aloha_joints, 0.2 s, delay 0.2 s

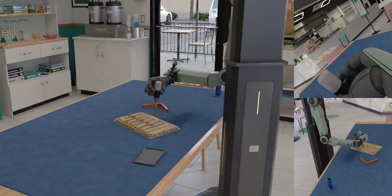R joints -49 1 91 78 -90 -10, 111 426 181, -96 5 -28, 4 100 4, 23, tips 16 36 148, 30 77 150, 8 79 150, -14 52 67. Torso joints 705. Base. Camera -1552 682 637, 95 -12 -28, -12 -99 -1
[-0.861, 0.010, 1.583, 1.366, -1.564, -0.181, 0.20, 0.016, 0.036, 0.148, 0.030, 0.077, 0.150, 0.008, 0.079, 0.150, -0.014, 0.052, 0.067, 0.705, 0.000, 0.000, 0.000]

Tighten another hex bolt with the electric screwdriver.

[-0.862, 0.037, 1.521, 1.393, -1.607, -0.097, 0.07, 0.023, 0.074, 0.132, 0.028, 0.056, 0.142, 0.007, 0.059, 0.141, -0.014, 0.052, 0.067, 0.706, 0.000, 0.000, 0.000]
